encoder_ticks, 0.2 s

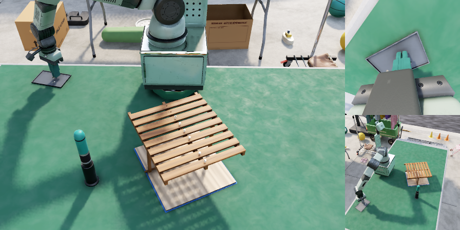R joints 73 66 -31 94 53 36 77, -44 -537 28, 0 0 -100, 52 86 0, 2. Camera 1165 22 910, -73 -2 -68, -2 100 0
2881,2797,1696,3120,2650,2456,2923,2

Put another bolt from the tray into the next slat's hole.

2898,2794,1714,3116,2625,2446,2839,4
